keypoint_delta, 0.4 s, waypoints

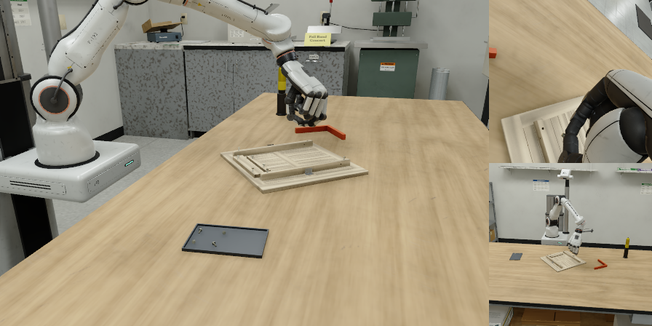R 169 327 1210, -19 98 -2, 86 15 -49, 0, tips 25 58 154, 27 73 156, 9 63 94, -14 59 83, -30 58 76. Base. Camera 1167, 0 34 94, 100 1 0

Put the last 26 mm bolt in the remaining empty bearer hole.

R478480431451482512460494517t500502499i500499499m500500500r500500500l500500500 B500500500
